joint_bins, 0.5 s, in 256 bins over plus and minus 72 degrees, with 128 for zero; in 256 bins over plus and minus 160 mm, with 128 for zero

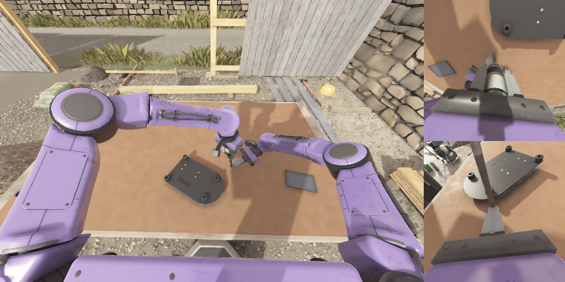R joints 86 27 46 62 21 -80 77, 504 -103 71, -36 77 -53, 90 43 0, 0. L joints 113 6 62 88 -47 -68 50, 487 -68 215, 7 -15 -99, 65 75 -7, 34. Torso joints 778. Base. Camera 127 1 729, 64 1 -77, 2 -100 0

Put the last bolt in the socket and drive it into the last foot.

128 128 128 128 128 128 128 0 128 128 128 128 128 128 128 27 128 128 128 128
